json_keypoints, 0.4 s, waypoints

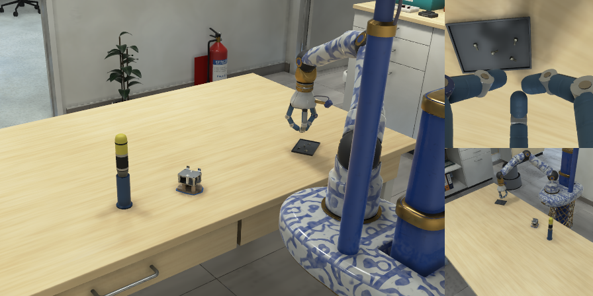R 519 -264 84, -1 0 -100, 8 100 0, 14, tips 0 -22 141, 10 6 137, -10 6 137. Base. Camera -750 1092 884, 71 -56 -43, -61 -79 3
{"arm": {"points": [520.5, -264.0, 204.1, 518.0, -281.0, 84.1, 520.9, -246.6, 84.1], "thumb": [0.0, -22.3, 140.7], "index": [10.1, 5.9, 136.8], "middle": [-10.2, 5.9, 137.2]}, "base": [0.0, 0.0, 0.000]}

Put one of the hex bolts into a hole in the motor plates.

{"arm": {"points": [524.4, -300.4, 199.7, 517.1, -330.1, 79.9, 530.4, -272.3, 79.5], "thumb": [0.0, -28.2, 134.2], "index": [23.6, 13.2, 132.2], "middle": [-23.3, 13.2, 132.7]}, "base": [0.0, -0.2, 0.000]}
